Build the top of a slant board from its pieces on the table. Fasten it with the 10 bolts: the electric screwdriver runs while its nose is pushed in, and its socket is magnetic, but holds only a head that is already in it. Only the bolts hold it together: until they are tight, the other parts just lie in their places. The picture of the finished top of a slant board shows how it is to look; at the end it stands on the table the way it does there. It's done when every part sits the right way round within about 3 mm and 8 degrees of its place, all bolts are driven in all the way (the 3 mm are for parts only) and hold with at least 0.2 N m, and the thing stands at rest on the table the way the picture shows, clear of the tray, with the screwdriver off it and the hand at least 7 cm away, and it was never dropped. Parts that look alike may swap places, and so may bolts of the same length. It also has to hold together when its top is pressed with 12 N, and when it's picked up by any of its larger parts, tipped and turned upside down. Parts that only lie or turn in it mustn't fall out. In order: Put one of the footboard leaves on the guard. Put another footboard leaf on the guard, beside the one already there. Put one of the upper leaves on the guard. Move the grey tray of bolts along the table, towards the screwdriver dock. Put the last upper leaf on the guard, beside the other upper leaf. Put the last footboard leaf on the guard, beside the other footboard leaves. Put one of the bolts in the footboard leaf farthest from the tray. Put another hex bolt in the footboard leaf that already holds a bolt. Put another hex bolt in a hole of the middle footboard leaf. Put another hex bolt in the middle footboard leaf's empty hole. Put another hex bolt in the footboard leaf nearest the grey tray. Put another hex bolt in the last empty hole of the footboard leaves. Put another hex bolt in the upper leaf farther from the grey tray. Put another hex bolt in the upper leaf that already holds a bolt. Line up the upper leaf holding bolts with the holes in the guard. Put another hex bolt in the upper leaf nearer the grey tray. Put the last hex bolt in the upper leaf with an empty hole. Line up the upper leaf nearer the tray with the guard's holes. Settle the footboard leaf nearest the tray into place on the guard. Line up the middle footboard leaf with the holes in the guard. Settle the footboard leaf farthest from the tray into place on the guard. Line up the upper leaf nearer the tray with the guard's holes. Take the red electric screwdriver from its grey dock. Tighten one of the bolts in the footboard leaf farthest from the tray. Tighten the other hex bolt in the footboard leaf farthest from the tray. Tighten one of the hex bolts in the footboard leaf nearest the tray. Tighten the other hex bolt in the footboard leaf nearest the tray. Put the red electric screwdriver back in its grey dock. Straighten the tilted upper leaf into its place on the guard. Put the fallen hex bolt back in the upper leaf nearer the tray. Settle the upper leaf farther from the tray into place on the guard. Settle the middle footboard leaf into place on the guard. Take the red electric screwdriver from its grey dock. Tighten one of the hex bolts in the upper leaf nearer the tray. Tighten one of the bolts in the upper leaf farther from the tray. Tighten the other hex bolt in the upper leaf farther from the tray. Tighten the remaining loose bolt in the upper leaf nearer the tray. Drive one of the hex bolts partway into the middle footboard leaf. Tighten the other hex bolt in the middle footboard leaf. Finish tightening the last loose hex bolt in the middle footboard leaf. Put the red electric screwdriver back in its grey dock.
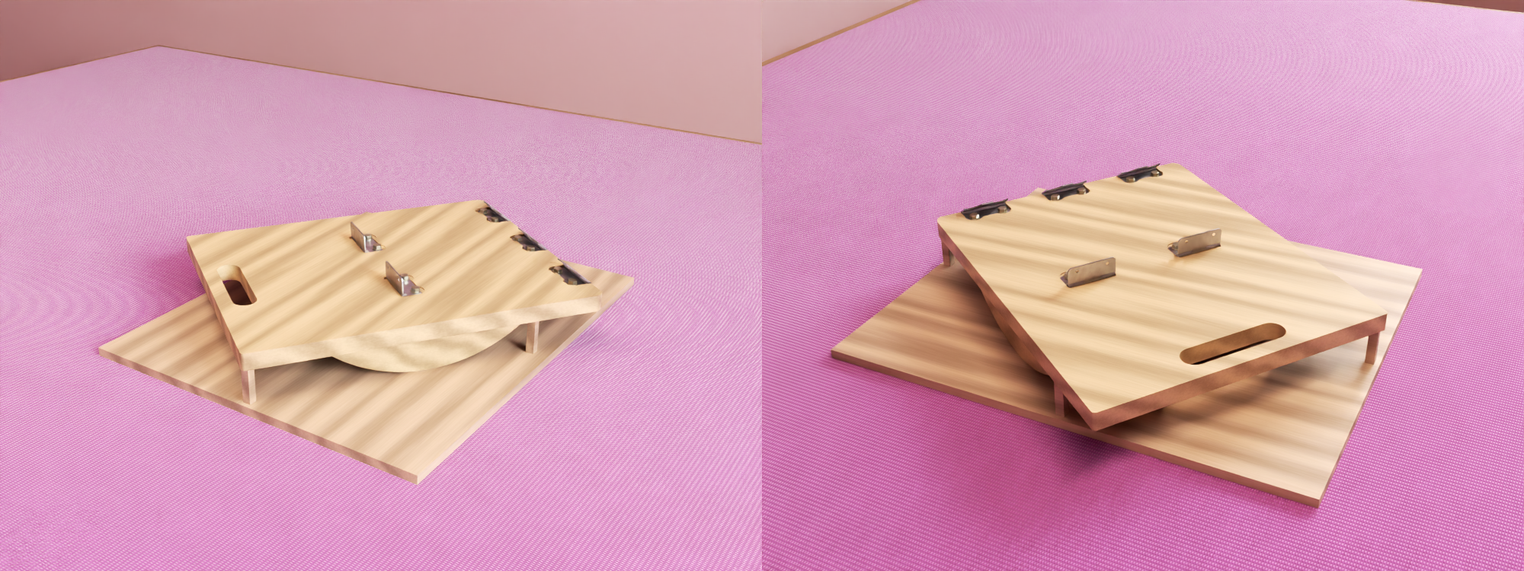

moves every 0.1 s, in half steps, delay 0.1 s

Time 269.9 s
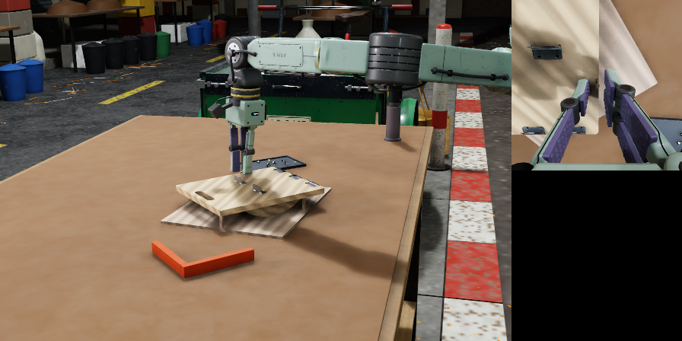C516 R489605625494600496448500586019e558541565

R496494499484500527500
R503496500477500536500
R507498504470500552500e507462504
R510500507461500563500
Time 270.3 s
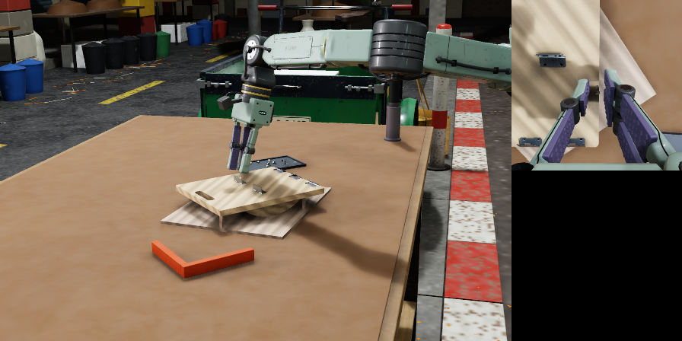C516 R488604624474595484448500585019e560535564

R508504509458500569500
R508506509457500570500
R508508506458500569500
R508506506464500560500
